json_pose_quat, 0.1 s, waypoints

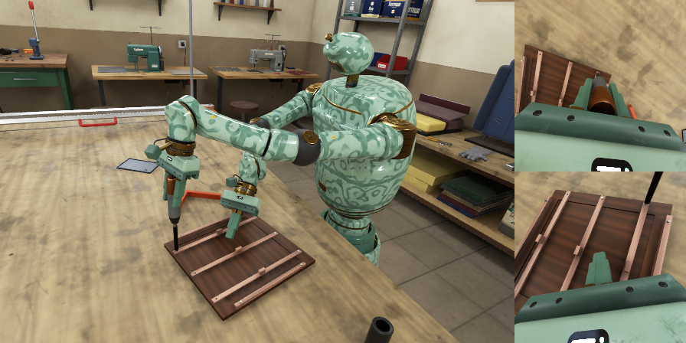R 580 231 35, 43 57 -70, 80 -61 0, 0. L 736 249 184, 18 10 -98, 50 -86 1, 30. Base. Camera 749 913 598, -29 -84 -45, -96 28 8
{"right": {"position": [0.580, 0.231, 0.035], "rotation": [0.173, -0.827, -0.409, -0.344], "gripper": 0.000}, "left": {"position": [0.736, 0.249, 0.184], "rotation": [0.025, -0.960, -0.259, -0.102], "gripper": 0.030}, "base": [0.000, 0.000, 0.000]}

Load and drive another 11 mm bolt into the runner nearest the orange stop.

{"right": {"position": [0.581, 0.231, 0.035], "rotation": [0.173, -0.826, -0.411, -0.345]}, "left": {"position": [0.732, 0.249, 0.182], "rotation": [0.024, -0.960, -0.260, -0.104], "gripper": 0.000}, "base": [0.000, 0.000, -0.001]}
